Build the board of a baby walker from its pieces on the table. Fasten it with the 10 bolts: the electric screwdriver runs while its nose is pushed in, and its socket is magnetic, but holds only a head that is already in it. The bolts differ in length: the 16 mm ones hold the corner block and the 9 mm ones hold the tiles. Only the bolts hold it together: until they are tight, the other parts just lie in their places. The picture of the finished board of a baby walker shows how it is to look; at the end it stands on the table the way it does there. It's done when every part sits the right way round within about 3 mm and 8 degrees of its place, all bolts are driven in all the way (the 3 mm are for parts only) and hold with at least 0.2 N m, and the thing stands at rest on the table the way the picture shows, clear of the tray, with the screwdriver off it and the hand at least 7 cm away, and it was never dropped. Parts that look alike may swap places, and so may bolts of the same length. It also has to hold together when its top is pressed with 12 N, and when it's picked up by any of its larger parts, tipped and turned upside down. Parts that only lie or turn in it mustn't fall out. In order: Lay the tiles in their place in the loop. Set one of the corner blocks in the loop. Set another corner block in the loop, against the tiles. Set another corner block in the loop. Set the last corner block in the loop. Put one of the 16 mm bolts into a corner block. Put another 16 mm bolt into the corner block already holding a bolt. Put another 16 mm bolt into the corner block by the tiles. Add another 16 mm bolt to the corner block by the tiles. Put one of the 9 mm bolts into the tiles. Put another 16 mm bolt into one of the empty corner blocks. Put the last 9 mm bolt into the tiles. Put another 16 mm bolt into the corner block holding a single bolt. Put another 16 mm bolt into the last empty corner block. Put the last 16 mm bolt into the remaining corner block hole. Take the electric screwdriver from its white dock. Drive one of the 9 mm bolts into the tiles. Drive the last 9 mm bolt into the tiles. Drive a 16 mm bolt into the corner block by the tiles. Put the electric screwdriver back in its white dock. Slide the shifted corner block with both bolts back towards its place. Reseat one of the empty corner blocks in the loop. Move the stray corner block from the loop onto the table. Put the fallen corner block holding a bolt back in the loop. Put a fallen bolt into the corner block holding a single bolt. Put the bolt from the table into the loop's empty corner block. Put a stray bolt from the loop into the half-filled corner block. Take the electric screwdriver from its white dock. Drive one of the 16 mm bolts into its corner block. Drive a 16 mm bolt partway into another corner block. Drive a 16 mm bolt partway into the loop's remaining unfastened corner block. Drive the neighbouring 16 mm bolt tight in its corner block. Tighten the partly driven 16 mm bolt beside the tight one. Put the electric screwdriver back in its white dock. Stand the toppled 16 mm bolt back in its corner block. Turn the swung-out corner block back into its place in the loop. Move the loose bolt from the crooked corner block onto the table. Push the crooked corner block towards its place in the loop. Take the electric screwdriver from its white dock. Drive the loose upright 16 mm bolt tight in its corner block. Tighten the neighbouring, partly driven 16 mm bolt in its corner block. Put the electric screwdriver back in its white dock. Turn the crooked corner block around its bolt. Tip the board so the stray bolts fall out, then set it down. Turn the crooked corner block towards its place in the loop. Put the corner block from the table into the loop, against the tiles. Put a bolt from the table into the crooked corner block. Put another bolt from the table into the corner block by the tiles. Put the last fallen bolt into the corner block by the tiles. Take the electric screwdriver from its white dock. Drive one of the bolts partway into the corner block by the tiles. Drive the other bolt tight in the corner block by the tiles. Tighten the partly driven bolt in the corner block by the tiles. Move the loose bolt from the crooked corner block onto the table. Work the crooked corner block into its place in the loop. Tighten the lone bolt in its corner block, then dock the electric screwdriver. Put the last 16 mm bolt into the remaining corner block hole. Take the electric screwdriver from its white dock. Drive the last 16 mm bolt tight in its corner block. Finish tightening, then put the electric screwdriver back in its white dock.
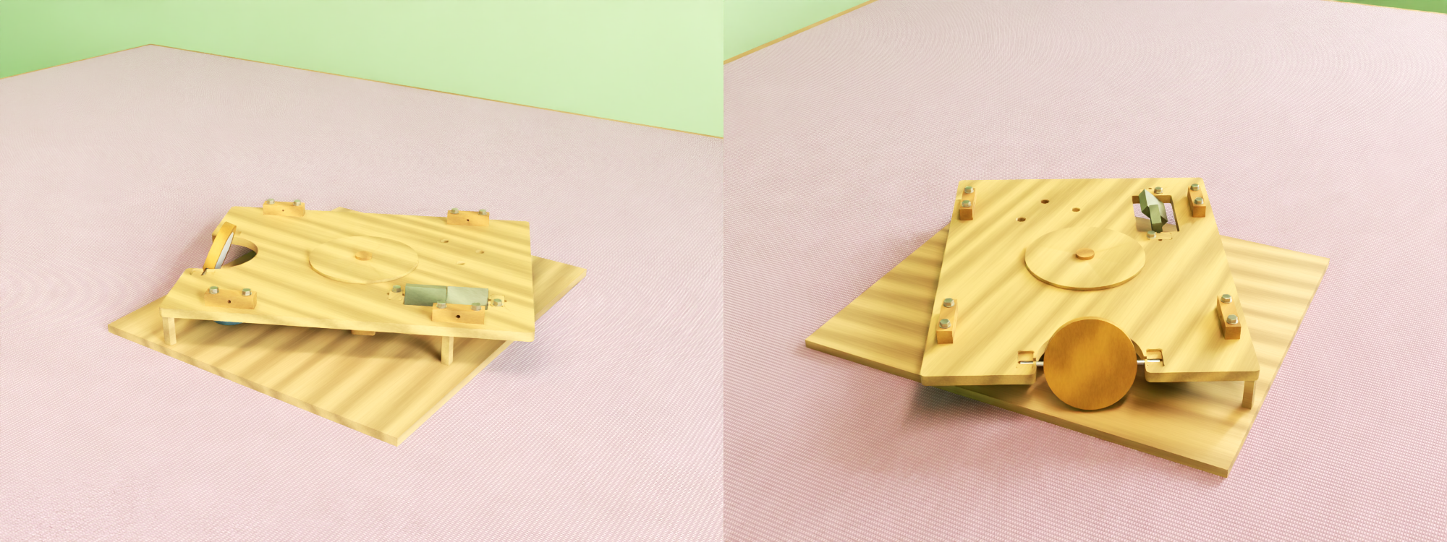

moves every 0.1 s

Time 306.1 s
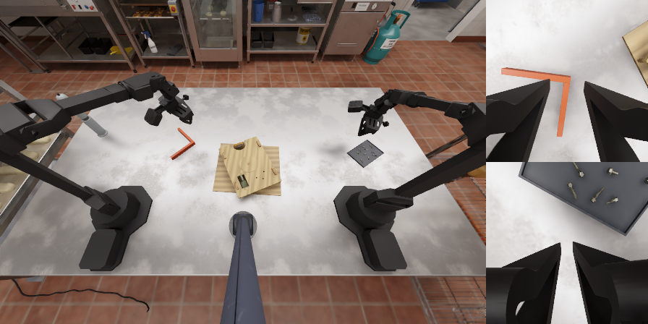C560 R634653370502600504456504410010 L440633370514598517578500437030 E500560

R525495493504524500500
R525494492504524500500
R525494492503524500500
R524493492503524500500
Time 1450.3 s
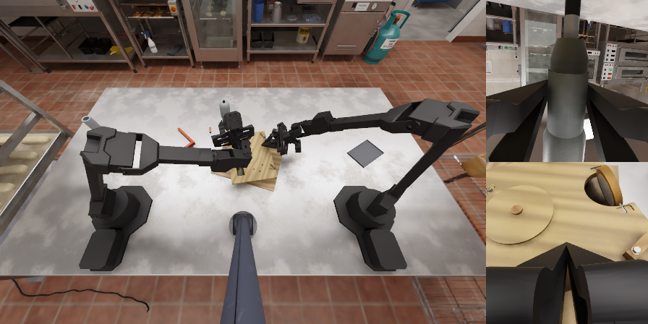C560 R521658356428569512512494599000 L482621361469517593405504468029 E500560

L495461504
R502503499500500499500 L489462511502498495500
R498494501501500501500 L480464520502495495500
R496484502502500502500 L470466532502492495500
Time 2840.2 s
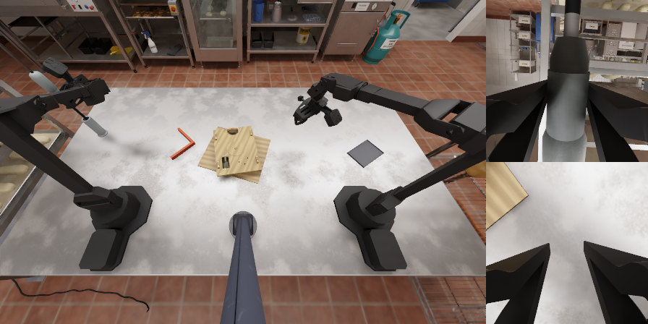C560 R557634370487598517574498567030 L313613383402520503498504400029 E500560

L498537501
L498538502
L498533502
L499526502
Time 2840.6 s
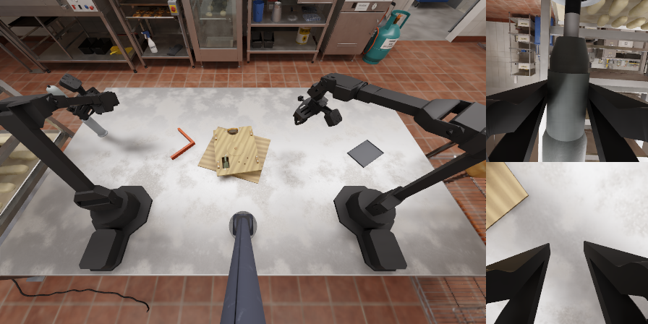C560 R557634370487598517574498567030 L313627383402520502499503400029 E500560

L499518501501501501500
L498512501
L498508501
L498506501
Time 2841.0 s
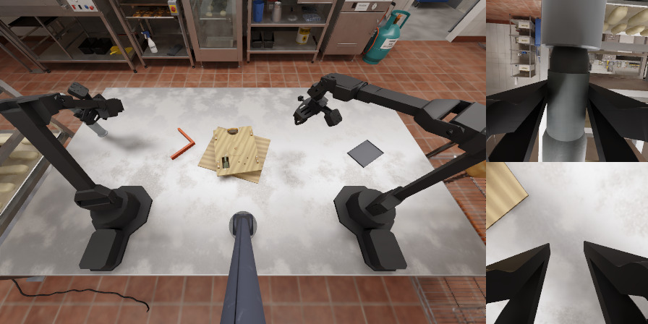C560 R557634370487598517574498567030 L313634383402521502499503400029 E500560

L499503501
hold
hold
hold
hold
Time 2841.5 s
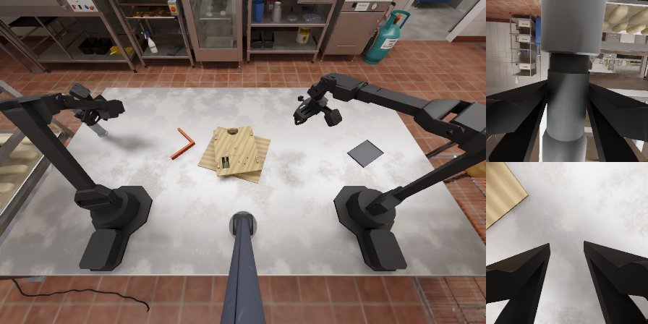C560 R557634370487598517574498567030 L313634383402520502498503400029 E500560

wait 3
L499501501501500500527
L499498502
L499493502502500501500
L499488502
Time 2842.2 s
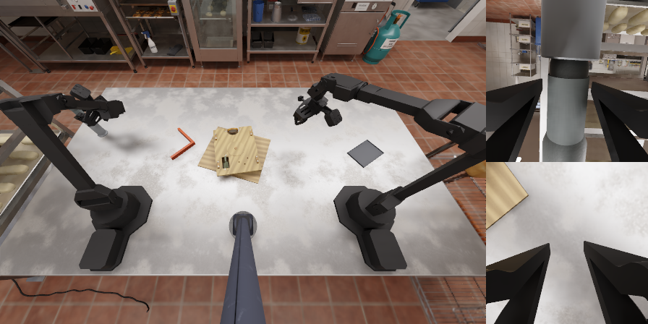C560 R557634370487598517574498567030 L313635383402520502498503400048 E500560

L499487502
hold
hold
L502486501
L506484500504500501500
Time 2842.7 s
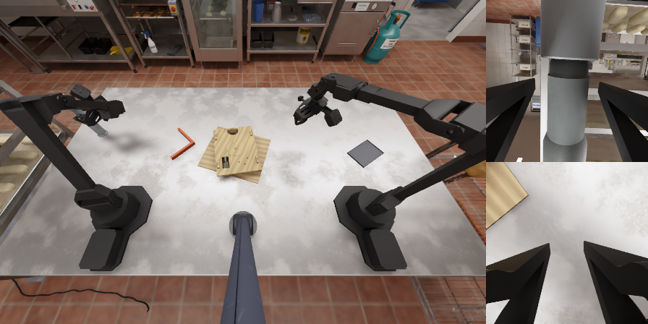C560 R557634370487598517574498567030 L313635383402520502498502400056 E500560

L514482500
L524480500
L531480500
L534481500
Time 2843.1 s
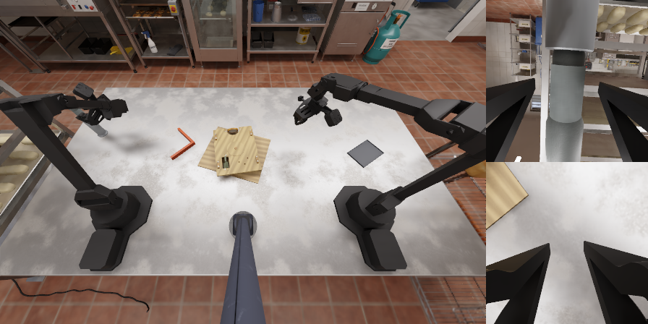C560 R557634370487598517574498567030 L318633383402520502498503400056 E500560

L530483500
L523484499
L514486498
hold
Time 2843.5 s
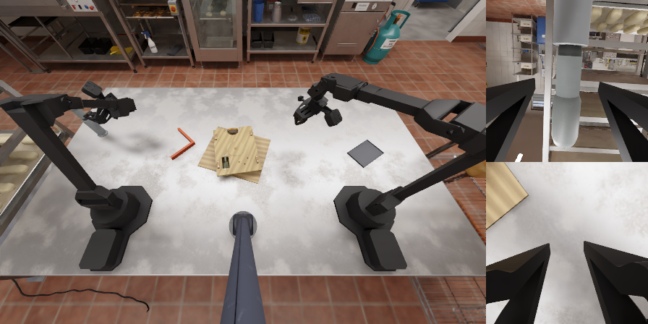C560 R557634370487598517574498567030 L327632383402520503498503400056 E500560

hold
hold
L501487499
hold
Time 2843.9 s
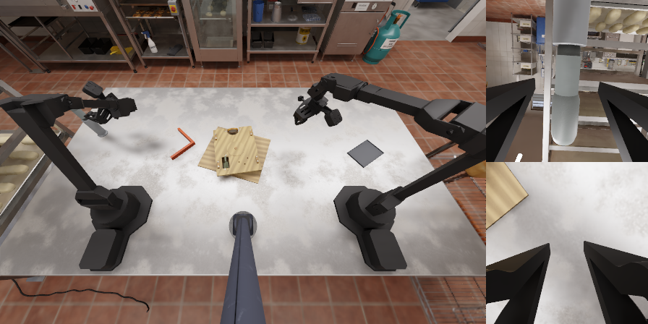C560 R557634370487598517574498567030 L327632383402520502498503400056 E500560

hold
hold
hold
hold
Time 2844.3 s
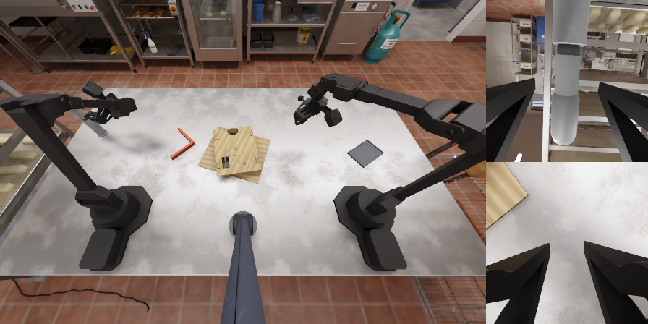C560 R557634370487598517574498567030 L327632383402520502498503400056 E500560

done
